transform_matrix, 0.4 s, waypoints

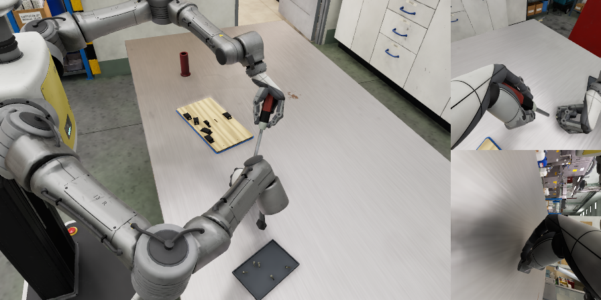R 615 -204 13, 53 52 -67, -70 71 0, 0, tips 19 45 122, 20 56 123, 7 48 70, -11 46 62. L 687 -107 170, -41 -42 -81, -90 35 27, 20, tips 15 -30 134, 26 -66 135, 7 -66 135, -11 -47 60. Base. Camera 327 -848 794, 22 70 -67, 95 -30 0
right matrix: -0.479 -0.702 0.527 0.615 -0.469 0.712 0.522 -0.204 -0.742 0.003 -0.670 0.013; gripper: 0.000; thumb: 0.019 0.045 0.122; index: 0.020 0.056 0.123; middle: 0.007 0.048 0.070; ring: -0.011 0.046 0.062
left matrix: -0.176 -0.896 -0.408 0.687 -0.837 0.354 -0.417 -0.107 0.518 0.268 -0.812 0.170; gripper: 0.020; thumb: 0.015 -0.030 0.134; index: 0.026 -0.066 0.135; middle: 0.007 -0.066 0.135; ring: -0.011 -0.047 0.060
base: 0.000 0.000 0.000

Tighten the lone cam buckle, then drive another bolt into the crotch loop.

right matrix: -0.477 -0.703 0.528 0.614 -0.468 0.712 0.524 -0.204 -0.744 0.002 -0.669 0.011; thumb: 0.017 0.048 0.120; index: 0.020 0.052 0.121
left matrix: -0.175 -0.898 -0.403 0.674 -0.834 0.353 -0.423 -0.128 0.522 0.262 -0.811 0.140; gripper: 0.005; thumb: 0.007 -0.060 0.123; index: 0.024 -0.052 0.129; middle: 0.006 -0.054 0.129
